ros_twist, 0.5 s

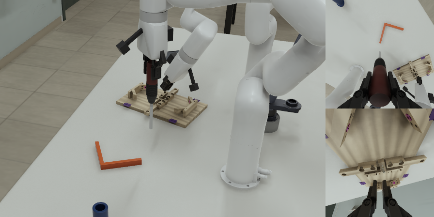R 387 -39 92, 48 -9 -87, 40 91 13, 11. L 353 334 335, -1 -1 -100, 69 -72 0, 34. Camera 65 1464 896, 19 -84 -51, -97 -24 4

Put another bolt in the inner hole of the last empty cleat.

right_twist: {linear: {x: 0.094, y: -0.180, z: 0.041}, angular: {x: 0.38, y: -0.47, z: -1.00}}
right_gripper: {position: 0.011}
left_twist: {linear: {x: 0.000, y: 0.000, z: 0.000}, angular: {x: 0.00, y: 0.00, z: 0.00}}
left_gripper: {position: 0.000}
